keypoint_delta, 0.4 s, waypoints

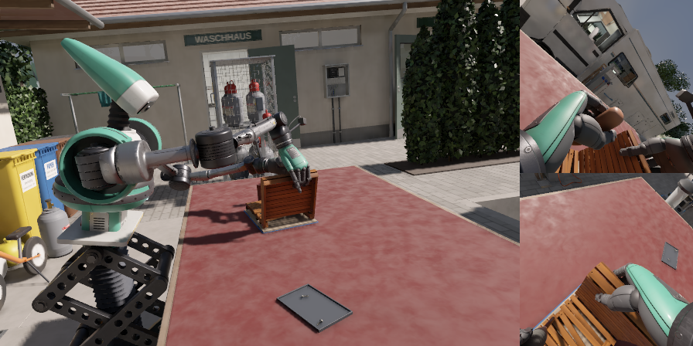R 106 317 1186, -2 92 39, 54 34 -77, 0, tips 25 43 125, 20 66 123, 4 50 126, -12 54 120, -28 103 103. L 108 282 1309, 37 0 -93, -93 0 -37, 20, tips 15 -27 125, 21 -63 126, 4 -63 125, -13 -63 121, -27 -70 110. Base. Camera 481, -2 22 97, 100 9 0

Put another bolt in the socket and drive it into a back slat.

R499500506504507487504505486t498544472i501490498m502484492r500500500l500500500 L500501501515500505487501494t500496499i500500499m500500500r500500500l499505500 B500500500
